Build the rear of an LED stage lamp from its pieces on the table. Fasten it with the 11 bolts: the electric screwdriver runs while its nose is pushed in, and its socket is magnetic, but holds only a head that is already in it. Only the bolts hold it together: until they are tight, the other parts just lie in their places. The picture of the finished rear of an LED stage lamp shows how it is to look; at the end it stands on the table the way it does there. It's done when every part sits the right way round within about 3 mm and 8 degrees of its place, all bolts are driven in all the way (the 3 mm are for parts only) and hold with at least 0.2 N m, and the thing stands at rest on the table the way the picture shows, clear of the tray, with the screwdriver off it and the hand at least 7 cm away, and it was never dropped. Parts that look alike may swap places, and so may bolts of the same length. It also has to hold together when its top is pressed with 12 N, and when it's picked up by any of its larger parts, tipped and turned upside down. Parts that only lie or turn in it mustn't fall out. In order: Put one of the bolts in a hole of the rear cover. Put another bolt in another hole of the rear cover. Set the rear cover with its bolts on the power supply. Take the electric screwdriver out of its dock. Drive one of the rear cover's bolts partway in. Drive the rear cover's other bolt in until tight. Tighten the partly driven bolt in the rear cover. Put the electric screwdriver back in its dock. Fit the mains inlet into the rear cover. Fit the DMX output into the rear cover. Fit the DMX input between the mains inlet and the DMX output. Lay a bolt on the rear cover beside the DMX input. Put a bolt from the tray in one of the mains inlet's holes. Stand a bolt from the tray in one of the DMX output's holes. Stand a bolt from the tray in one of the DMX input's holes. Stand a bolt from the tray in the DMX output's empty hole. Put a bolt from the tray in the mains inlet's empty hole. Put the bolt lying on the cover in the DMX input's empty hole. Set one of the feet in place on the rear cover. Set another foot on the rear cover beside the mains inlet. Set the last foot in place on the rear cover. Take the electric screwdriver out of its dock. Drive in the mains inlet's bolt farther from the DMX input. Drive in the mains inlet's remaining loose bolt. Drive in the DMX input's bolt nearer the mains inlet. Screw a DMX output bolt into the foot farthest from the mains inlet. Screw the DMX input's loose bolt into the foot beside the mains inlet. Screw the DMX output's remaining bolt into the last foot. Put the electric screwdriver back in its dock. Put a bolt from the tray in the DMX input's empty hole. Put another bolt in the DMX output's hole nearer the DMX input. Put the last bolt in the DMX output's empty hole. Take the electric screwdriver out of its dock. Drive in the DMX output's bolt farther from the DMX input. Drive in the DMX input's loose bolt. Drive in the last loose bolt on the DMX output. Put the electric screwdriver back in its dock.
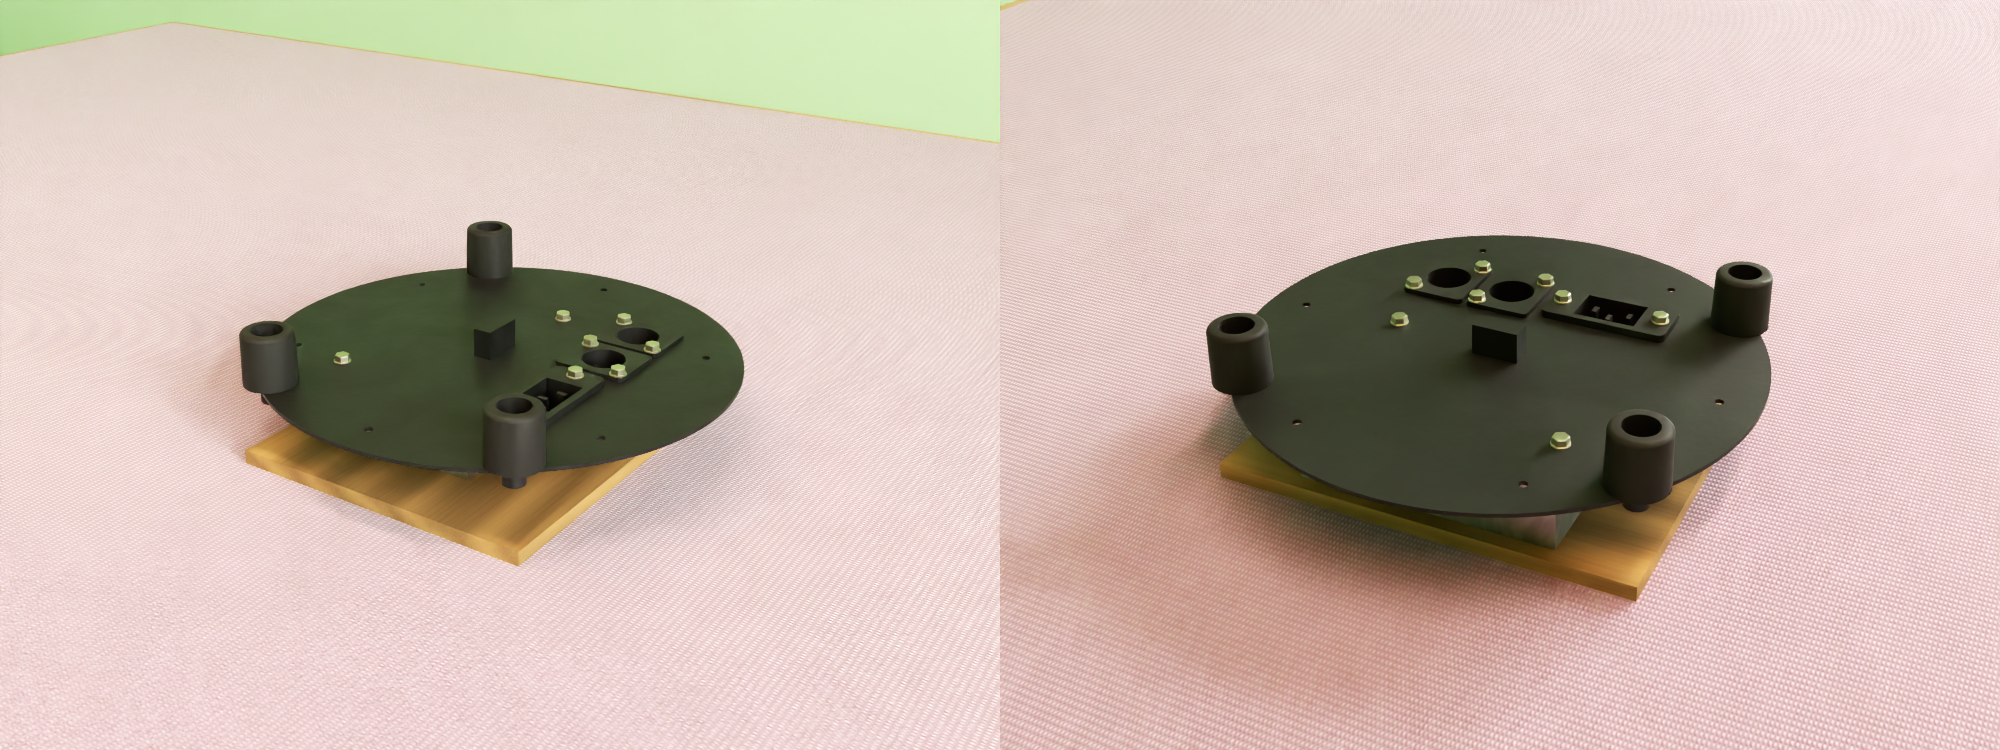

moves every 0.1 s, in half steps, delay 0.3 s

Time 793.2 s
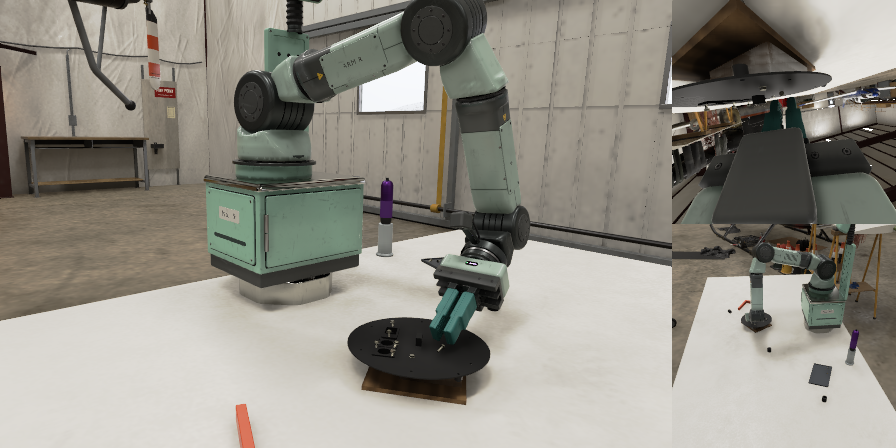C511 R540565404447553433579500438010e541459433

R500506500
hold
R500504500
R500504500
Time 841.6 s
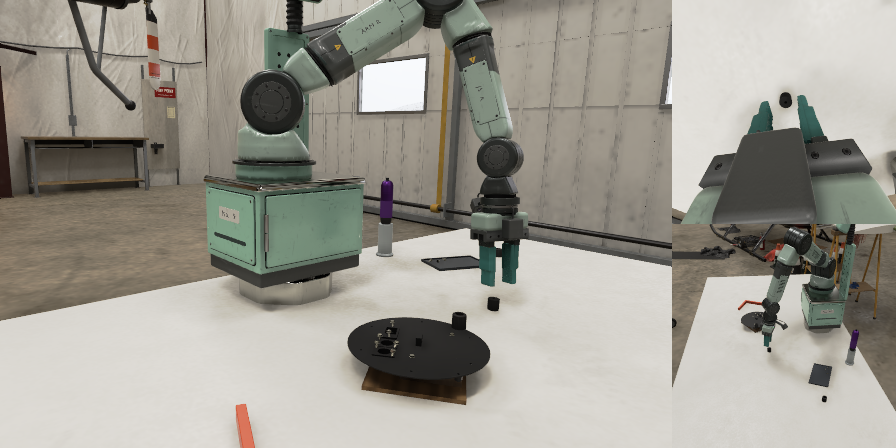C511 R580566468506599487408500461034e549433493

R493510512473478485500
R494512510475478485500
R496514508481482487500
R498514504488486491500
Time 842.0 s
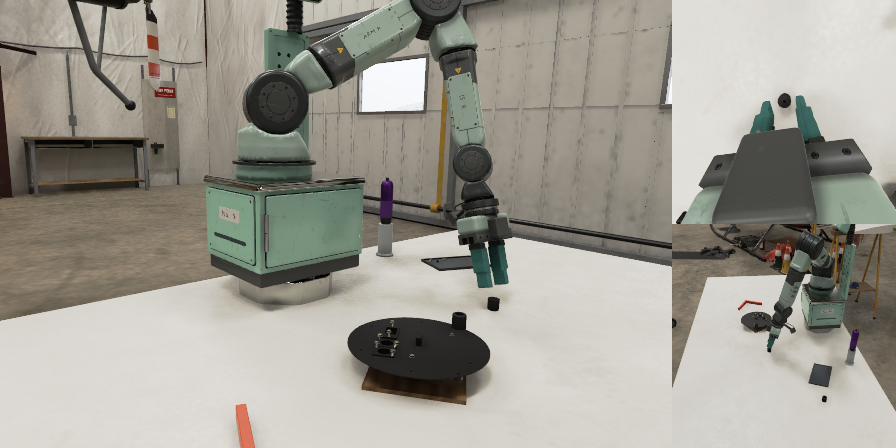C511 R579568470520593470416500446034e549437509

R498512502492492494500
R498510500496496496500
R500506500
hold
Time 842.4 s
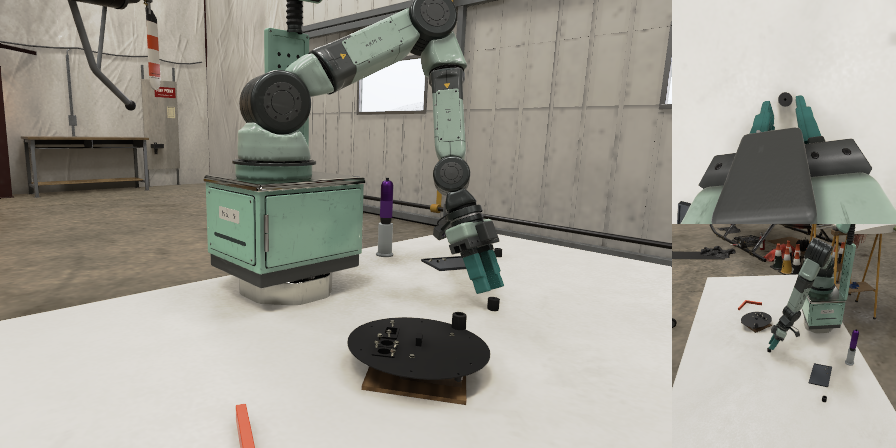C511 R578571472530588463423500437034e549442518

hold
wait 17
R500504500498500500500
R500508498
R500512496
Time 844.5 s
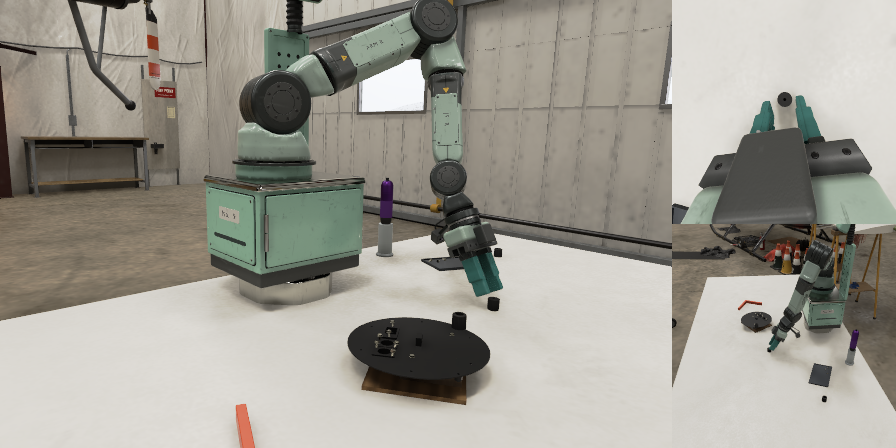C511 R578572472531587463423500436034e550443518

R502516496500502500500
R502518496
R502516496
R502512498
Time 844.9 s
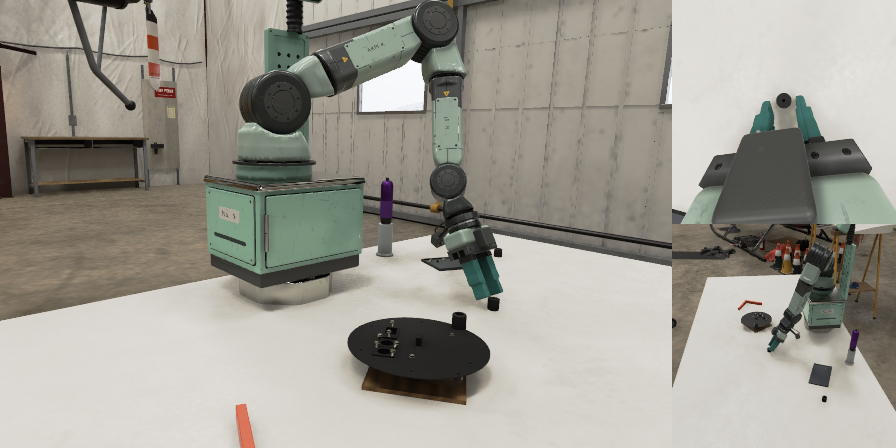C511 R578574471531587462423500437034e551446518

R502506500
hold
hold
hold
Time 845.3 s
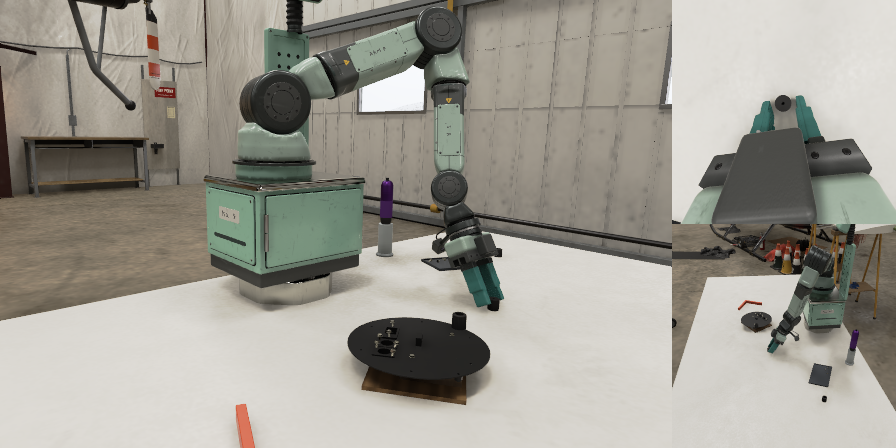C511 R579577470531587462422500437034e552448518

hold
hold
hold
R500502500500500500466
hold
R500500500
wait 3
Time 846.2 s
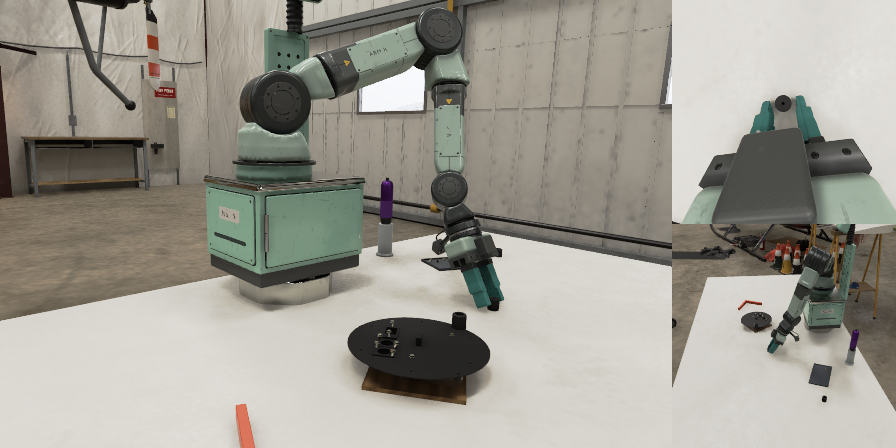C511 R579577470531587462422500437023e553448518

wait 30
R500498500
R500492500
R498488498502500502500
R498484496504500506500
R496482490510500510500
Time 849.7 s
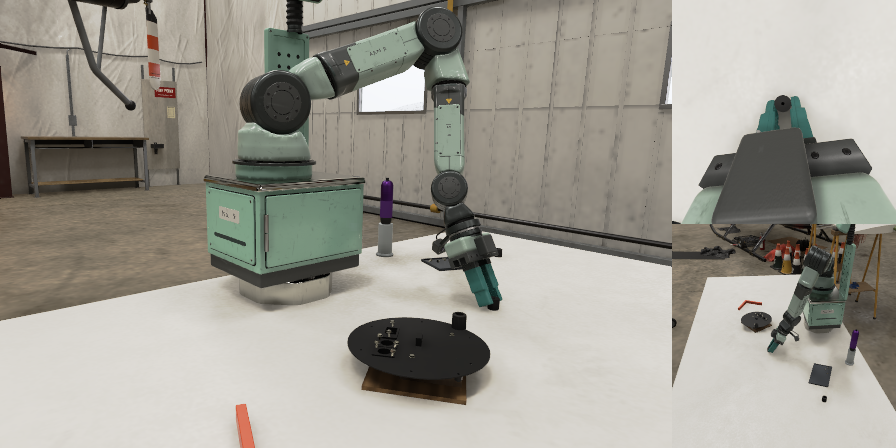C511 R579576470531587462422500437021e552448518

R491482486517500513500
R489486482523500519500
R489490480527500521500
R487494479529500523500
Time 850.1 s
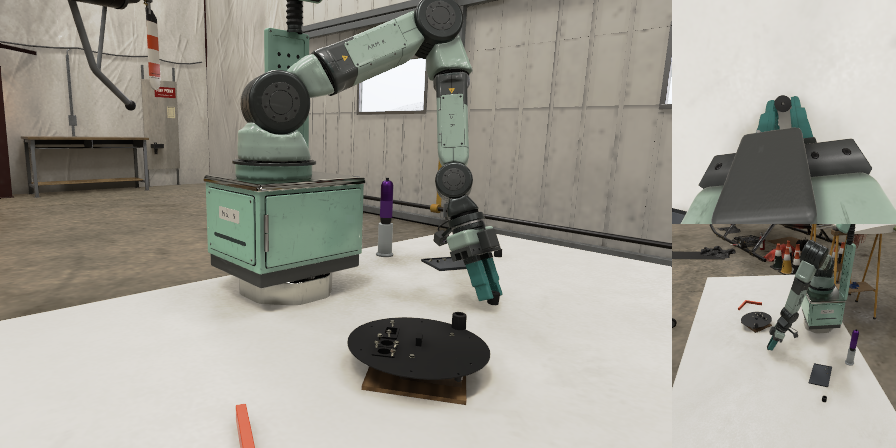C511 R578573469525591468422499437021e552441508

R487494477529500523500
R485494477529500523500
R485496477529500523500
R485498477531500525500
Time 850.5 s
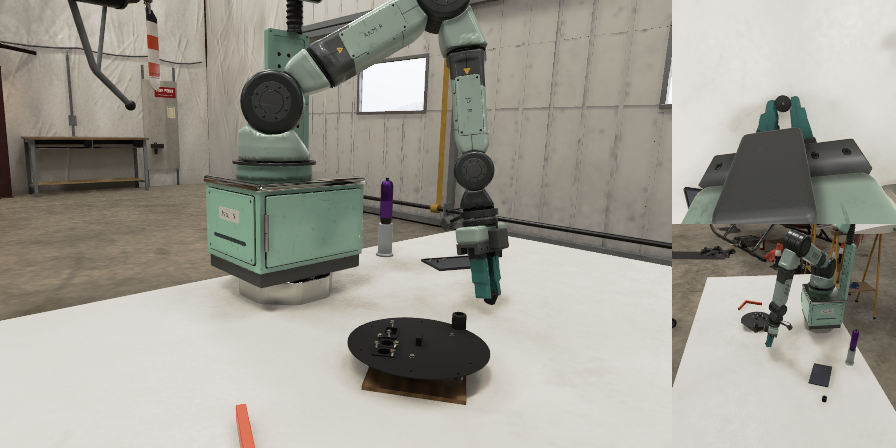C511 R574571463507599490423499437021e550435484

R485498479531502525500
R485498479529502523500
R485500479529500523500
R485502477529500523500
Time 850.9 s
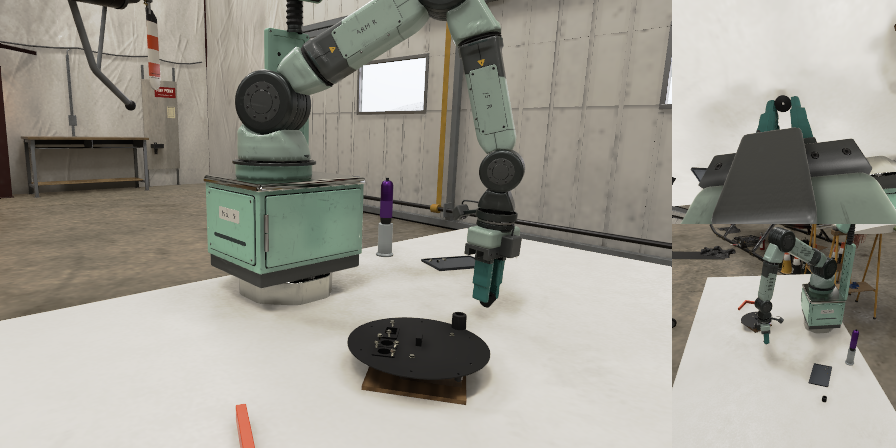C511 R571570458489599512422499437021e546437462

R487502477529500523500
R487502479529500523500
R485502479529500523500
R485502479529500523500
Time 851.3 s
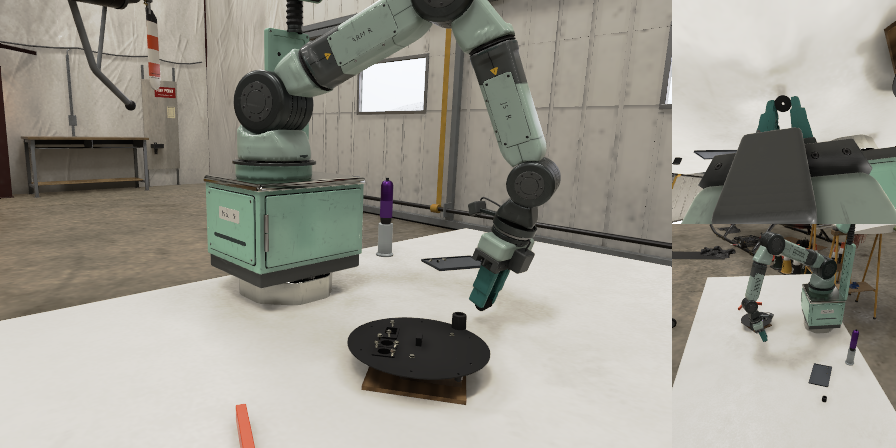C511 R568570453473591532422499437021e545445449

R485502479527500523500
R485504479529500523500
R485506479529500523500
R485508481527500523500
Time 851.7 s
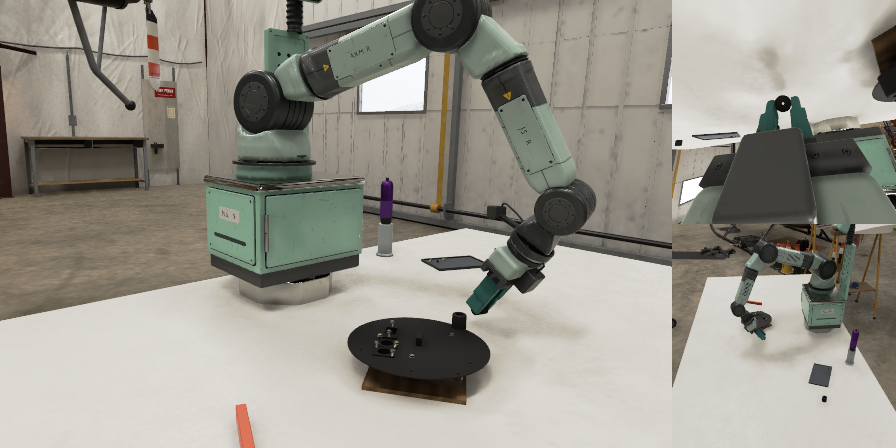C511 R565571449460578548423499437021e545458440

R485510483525500521500
R489512484521500517500
R493514488515500513500
R496512494508500508500
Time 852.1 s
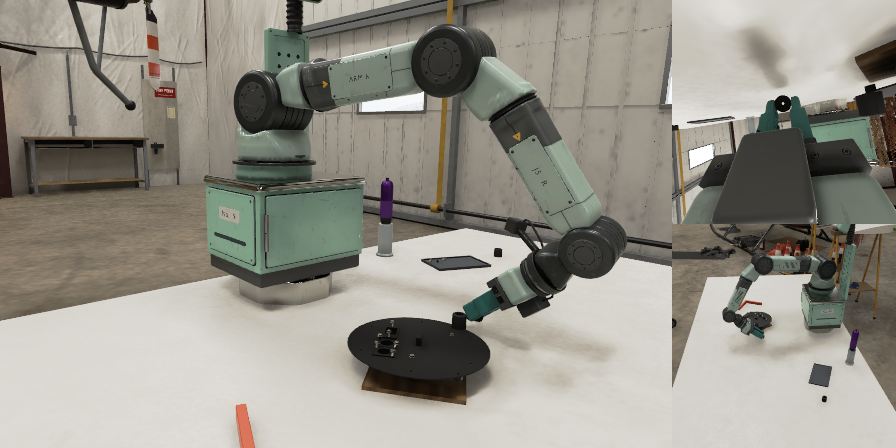C511 R562572445449559562423499437021e545475434

R498510498
hold
R500502500
hold
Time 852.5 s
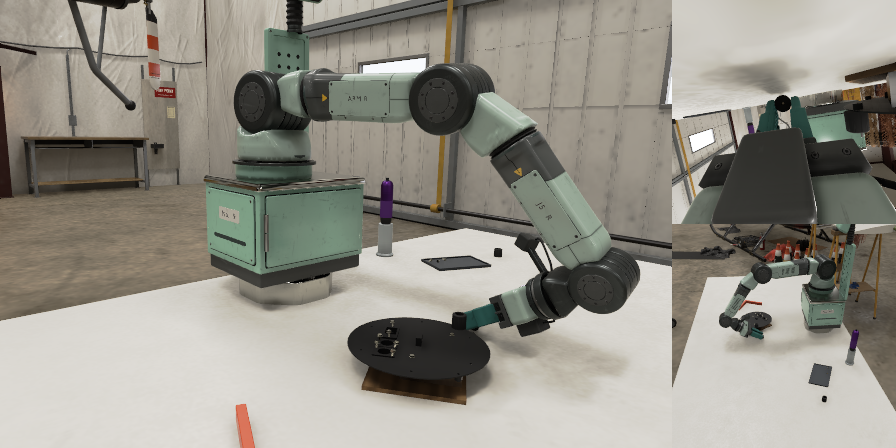C511 R561575443445551566422499437021e545485432

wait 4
R500502500
R500504502
R500506502
R500506500
R500500500
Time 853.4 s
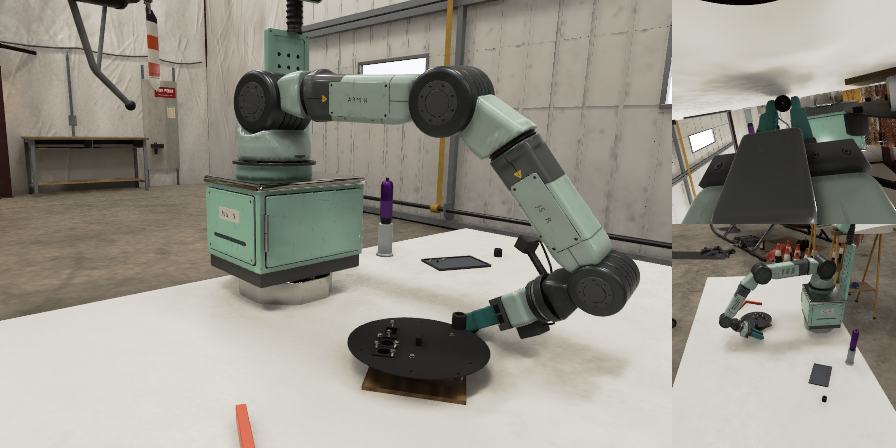C511 R561575443445552566423499437021e545485433

hold
hold
hold
hold
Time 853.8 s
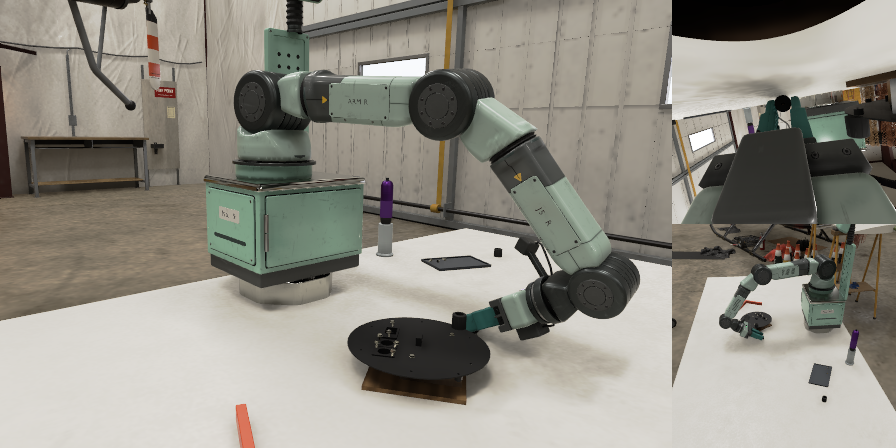C511 R561575443445552566423499437021e545485433

hold
hold
hold
R500500500500500500514
R500500500500500500513
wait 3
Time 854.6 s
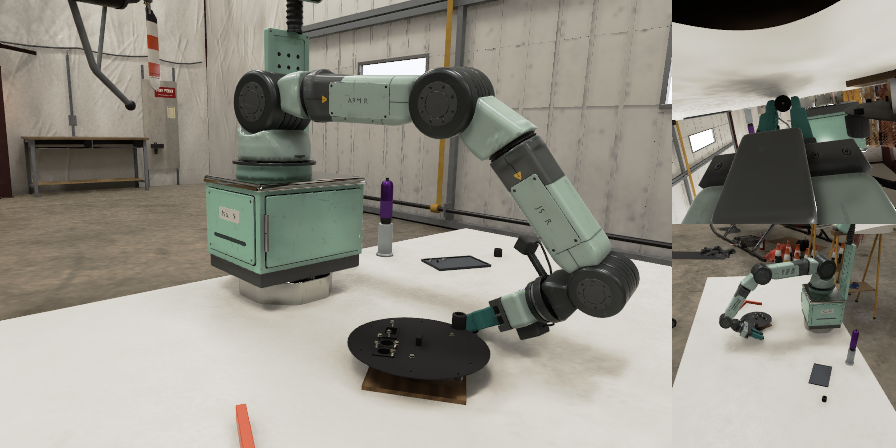C511 R561575443445551566422499437034e545485433

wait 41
R500494500
R500490500498500498500
R500486500494500494500
R500484500487500489500
R500486500479500485500
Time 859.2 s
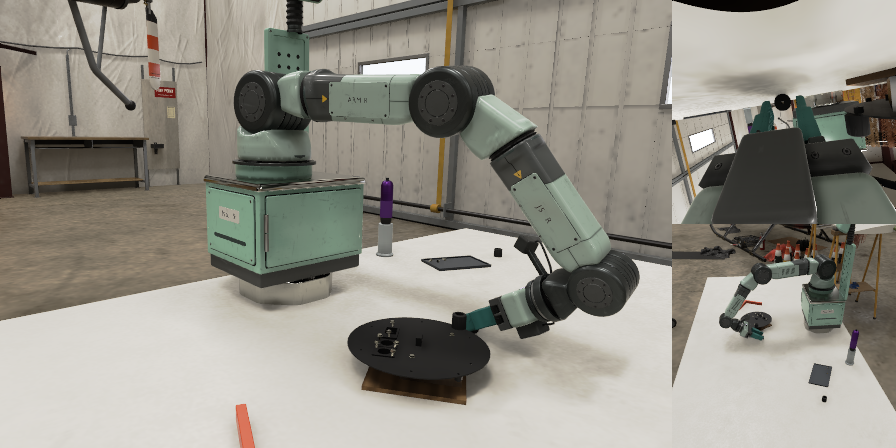C511 R561574443446552566422499437034e545484433

R500490500473500479500
R498494502471500477500
R498496500471500475500
R500498500471500475500
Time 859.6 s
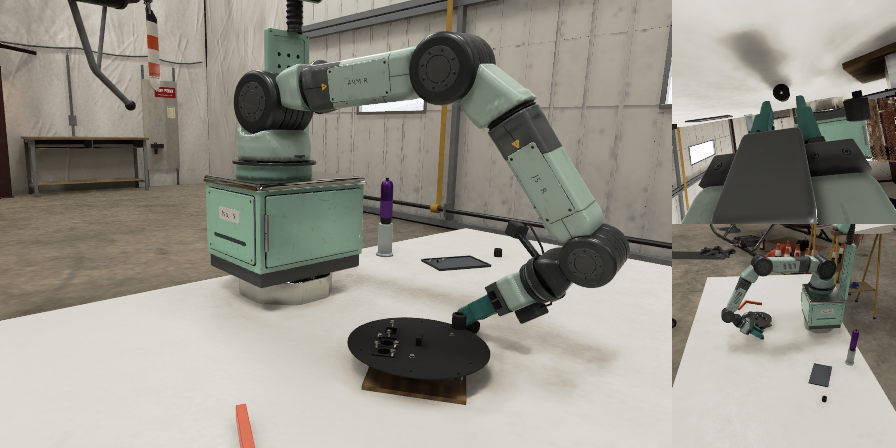C511 R561572443453567558422499437034e544468434

R500496500469500475500
R500496502469500475500
R500496502469500475500
R498498500471500477500
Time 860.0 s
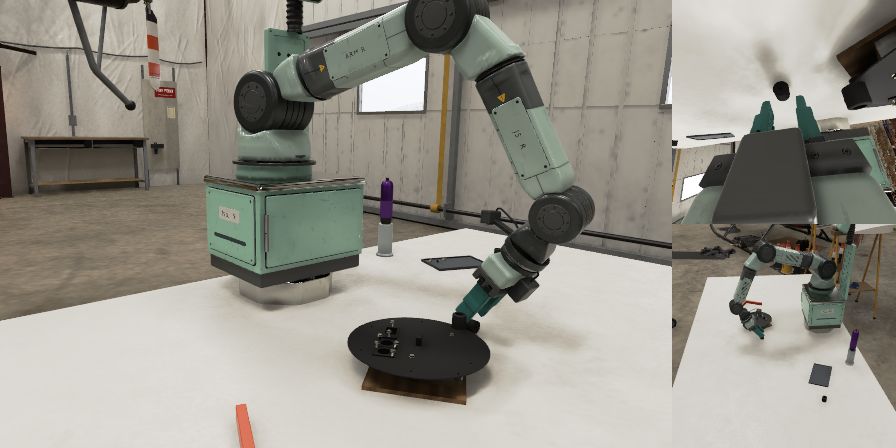C511 R561571444469587538422500437034e542452439

R500498502469498475500
R500498502469498475500
R498498500469500475500
R498498500471500475500
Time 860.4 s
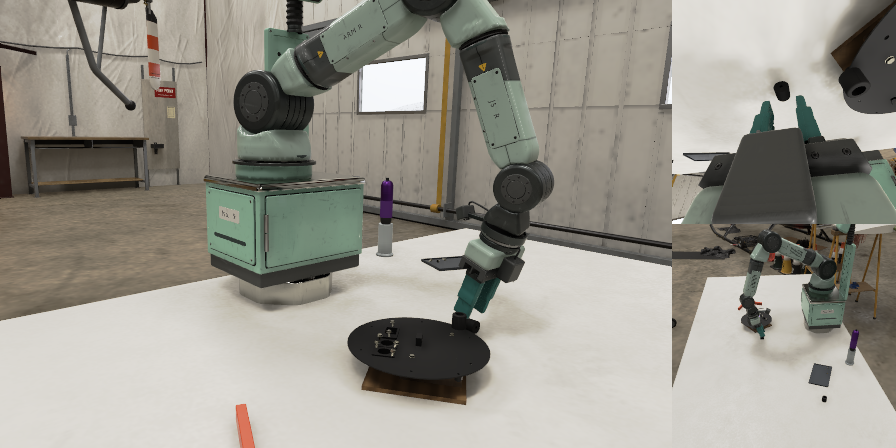C511 R561571444483597520423500437034e540439446

R500498502469500475500
R500498502469500475500
R500498502469500475500
R498498502469500475500
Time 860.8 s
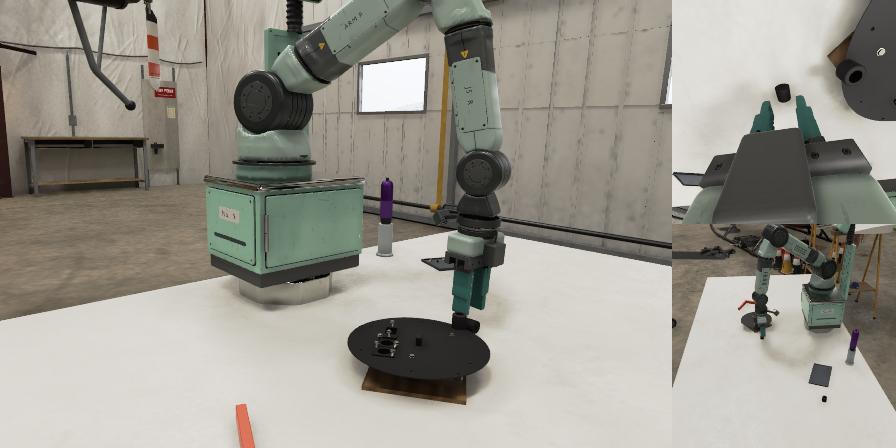C511 R560570444501600498423500437034e541433456

R500500502471500475500
R500500502471500475500
R500500500471500477500
R500504498475500481500
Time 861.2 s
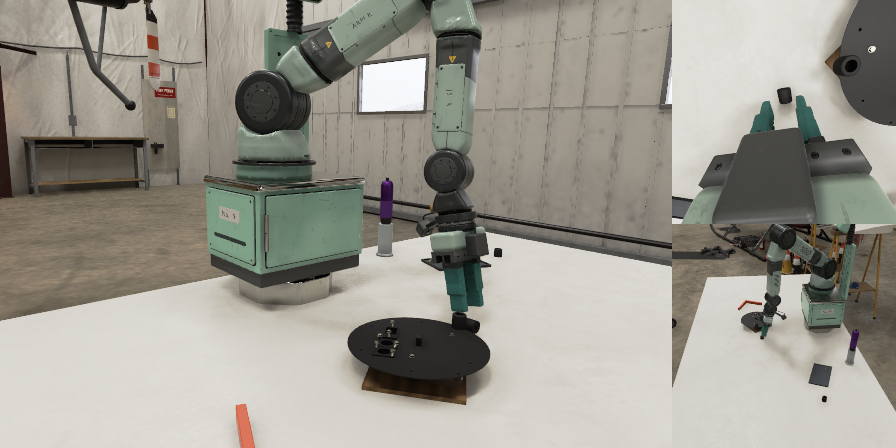C511 R560570445520595476423500437034e546433470

R502506498481500485500
R502508498490500492500
R502508500494500496500
hold
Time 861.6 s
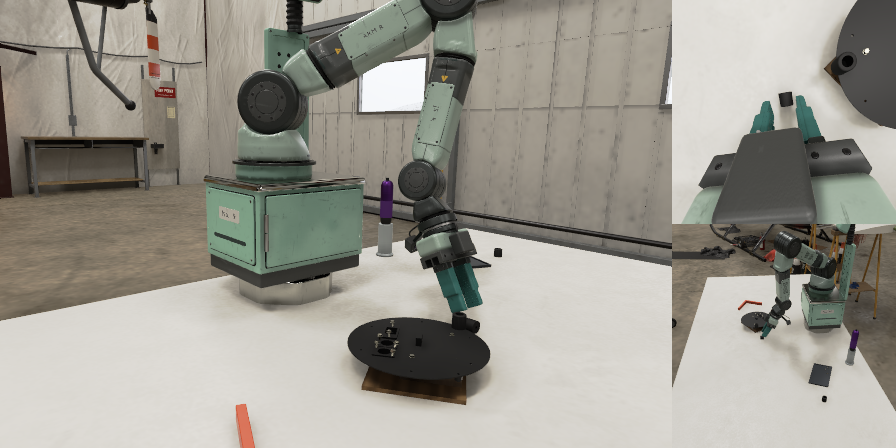C511 R560570445533585460423500437034e553440479

R500502500
hold
hold
hold
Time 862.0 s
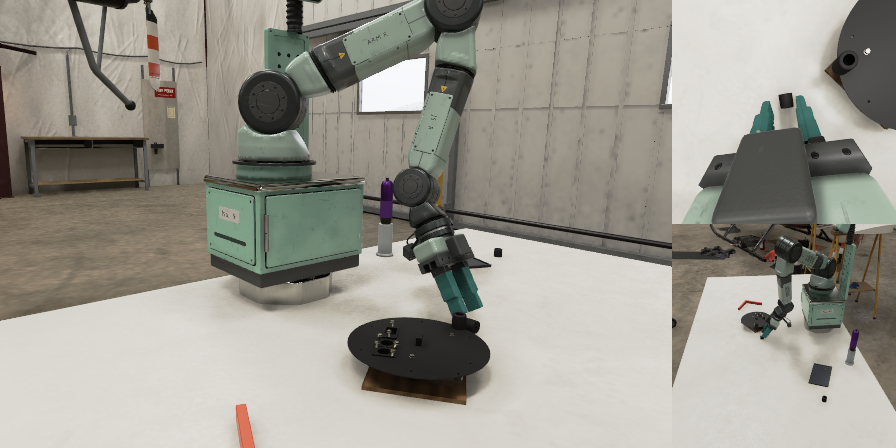C511 R561572445534584458423500437034e554443481

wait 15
R500502500
R500506498
R500512498500502500500
R500516498
R500518496500502500500
R500520496
R502516496
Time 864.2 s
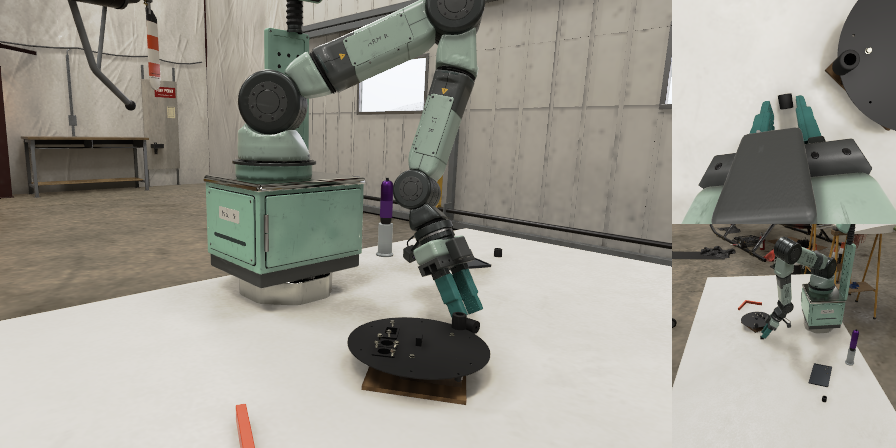C511 R561574445534584457422500437034e555445480

R502510498
hold
hold
hold
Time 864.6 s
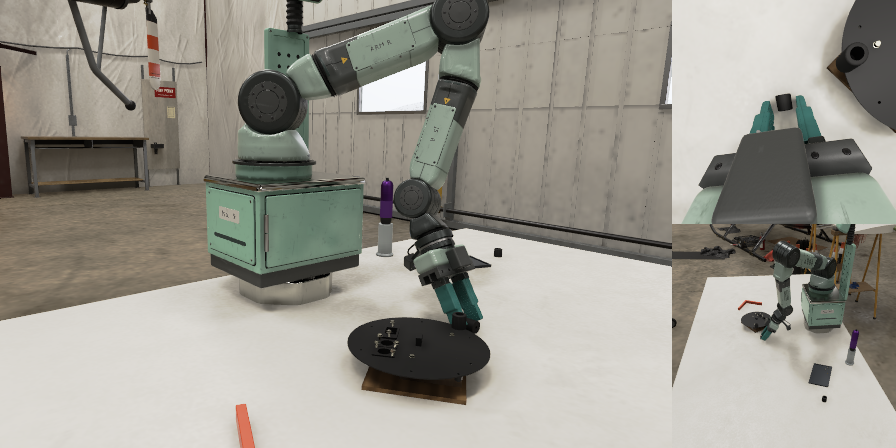C511 R561577444534584457422500438034e557449479

hold
hold
hold
R500500500500500500466
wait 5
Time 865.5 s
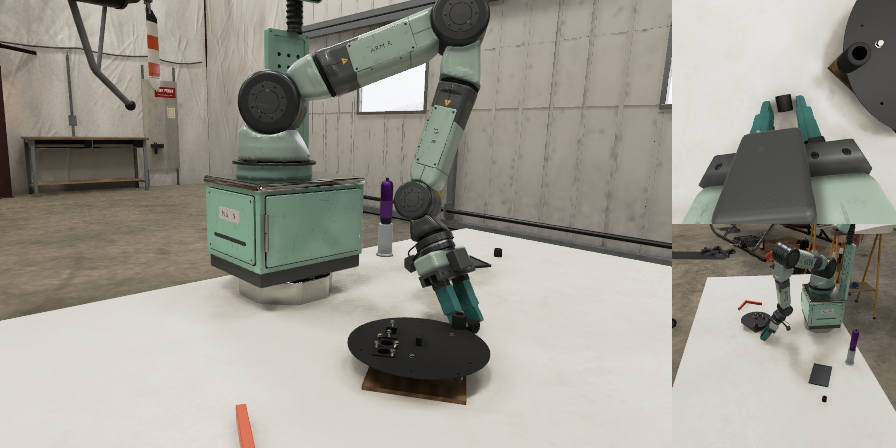C511 R561577444534584457422500438022e557449479

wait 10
R500496500
R498492498
R494480498504500502500
R492470496508502506500
R486462495517502511500
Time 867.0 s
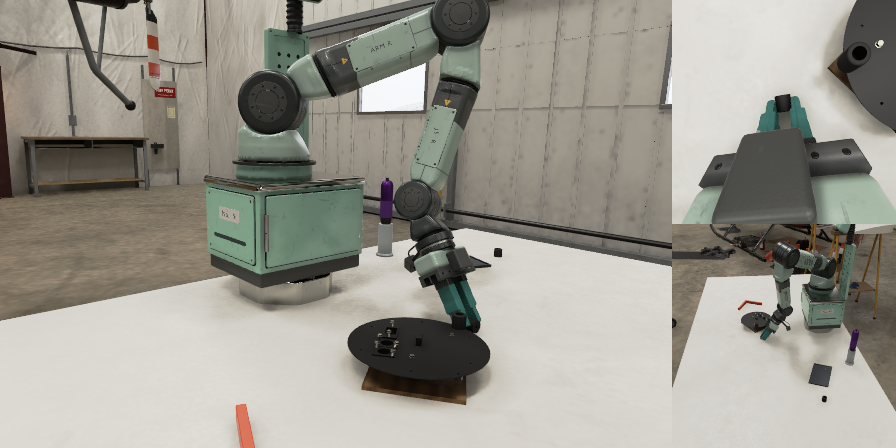C511 R561576444534584457422500438021e557448479

R478460493523502517500
R474462493527502521500
R472464491529504523500
R470468491531504525500
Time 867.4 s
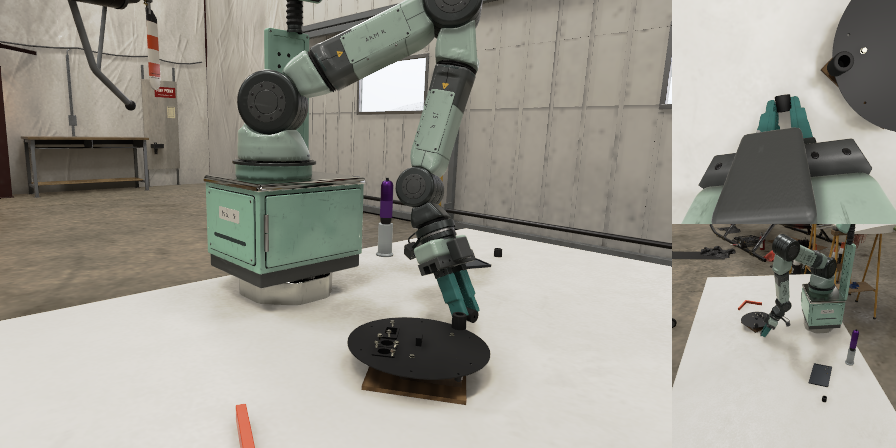C511 R558570443528589464421500439021e549435473

R468472489533502525500
R470474491531502523500
R472476489531504523500
R472480489531504523500
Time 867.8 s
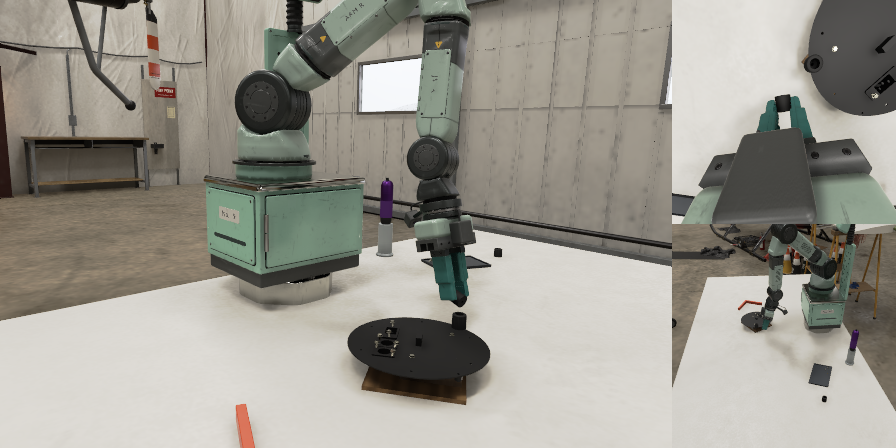C511 R552563441512598484420500441021e535424460

R470484489533504523500
R470488491533502521500
R470490491533502521500
R468492491533504523500
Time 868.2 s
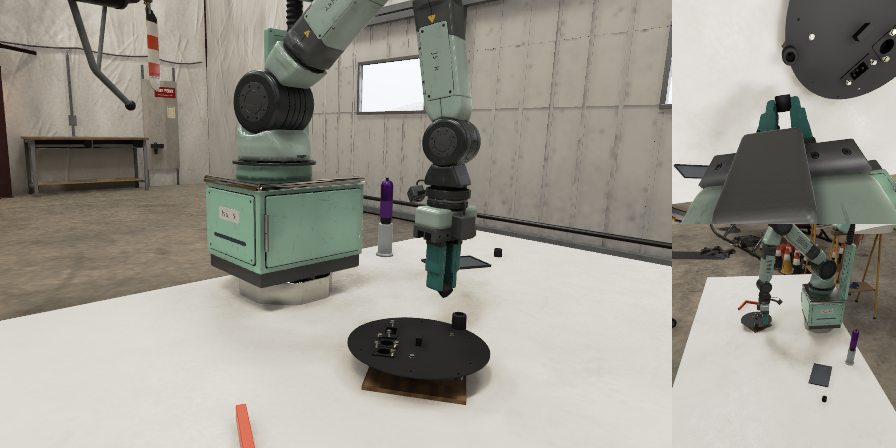C511 R544557438492599510418499443021e525422447

R470494491533504523500
R470498491533504521500
R470500491531502521500
R468504491531502521500
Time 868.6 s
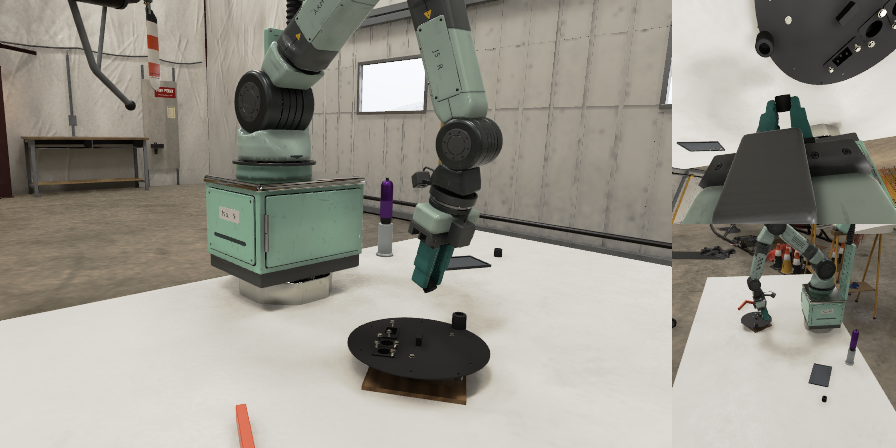C511 R538556437479593531417500445021e522428436

R468506489533504521500
R468510489533504521500
R470514491533502521500
R474520493529502519500
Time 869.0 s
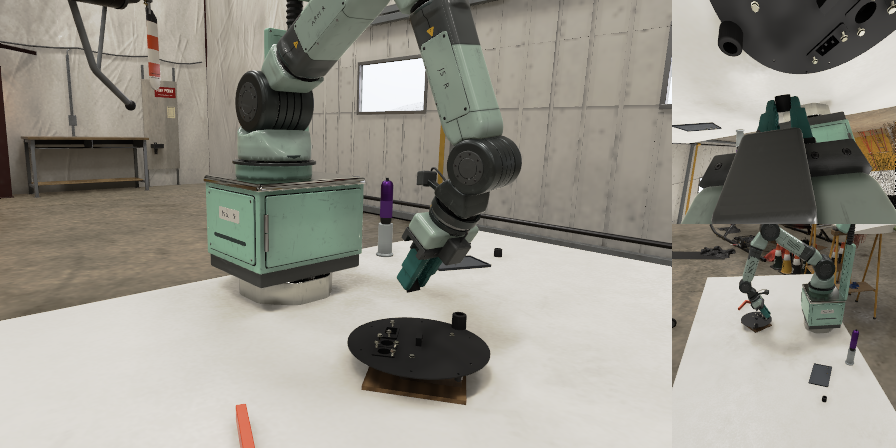C511 R531556435467579552416500446021e521439426

R478524493525502515500
R482526495519502511500
R488524497512502507500
R494518500
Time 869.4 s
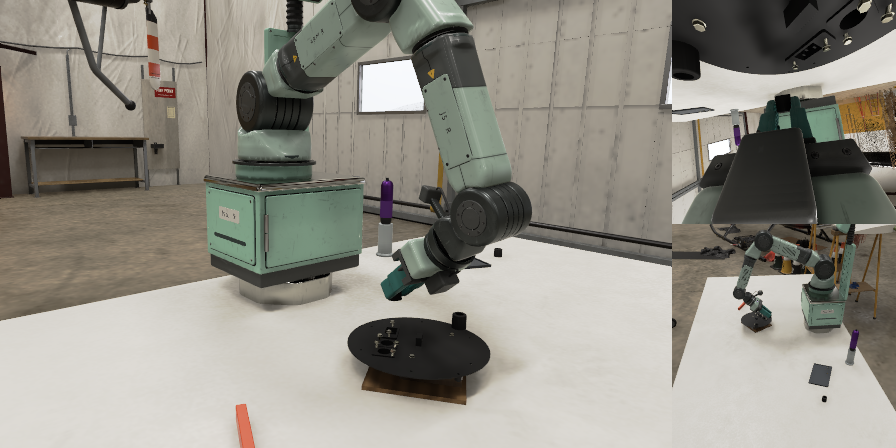C511 R525560433458558570414500448021e522454418

R498512500
R500506500
hold
hold
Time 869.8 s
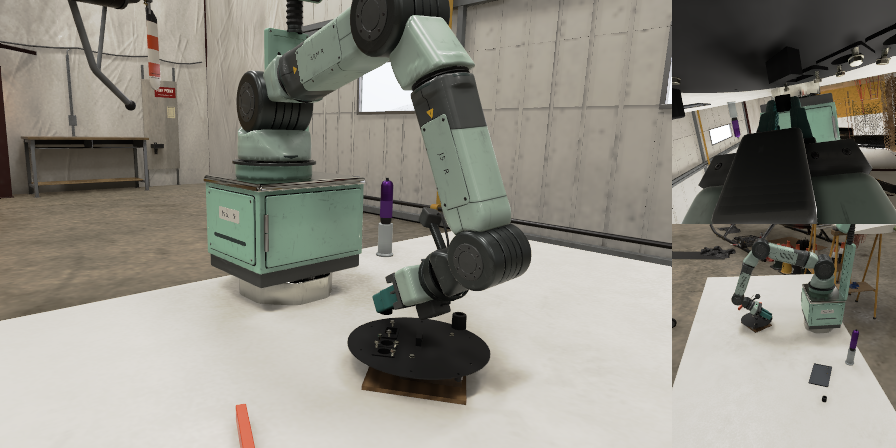C511 R523564432457552573414500449021e522460416

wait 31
R500502498
R500504498
R498506500
hold
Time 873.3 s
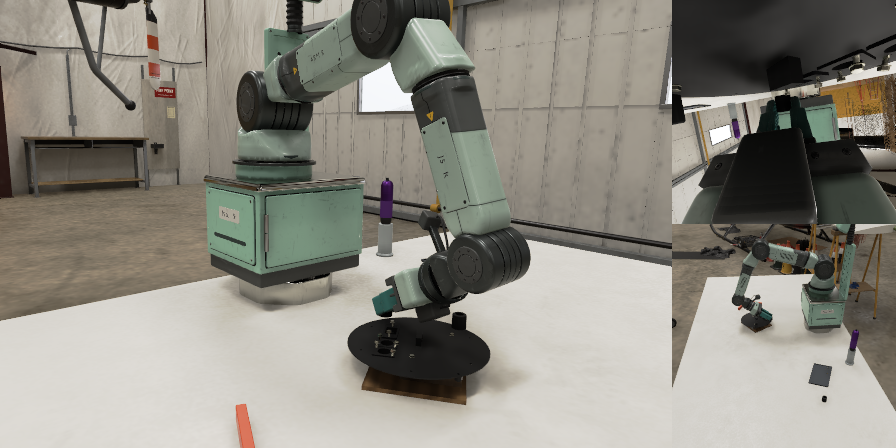C511 R523564432457553573414500449021e522461416

R500504500
R502504500
R500504500
R500504500
